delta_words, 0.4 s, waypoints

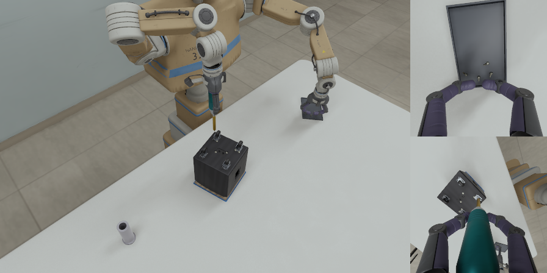R 19 695 729, 4 100 2, -18 -2 98, 25, tips 0 -22 146, 0 20 146. L 493 1021 1006, 2 99 12, 98 0 -21, 11, tips 0 14 130, 0 -13 131. Base. Camera 1038, -1 76 65, 100 2 0

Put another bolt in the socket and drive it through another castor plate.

R left 4 down 30 near 5 tipnear 1 ccw 1 tipleft 1 close 15t500527488i500463480 L near 1 tipaway 0 open 1t500500501i500500500
